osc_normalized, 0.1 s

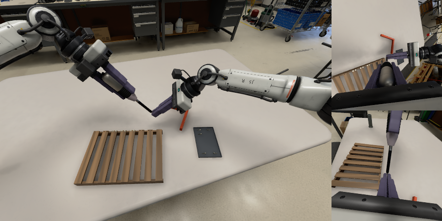R 516 53 113, 0 70 -72, 100 0 0, 2. L 513 148 227, 0 -59 -81, 0 -81 59, 36. Base. Head 1 48. Camera 149 2 539, 67 2 -74, 2 -100 0

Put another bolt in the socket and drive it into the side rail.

[0.000, 0.000, 0.000, 0.000, 0.000, 0.000, 1.00, 0.000, 0.000, 0.000, 0.000, 0.000, 0.000, 0.59, 0.000, 0.000, 0.000, 0.000, 0.000]
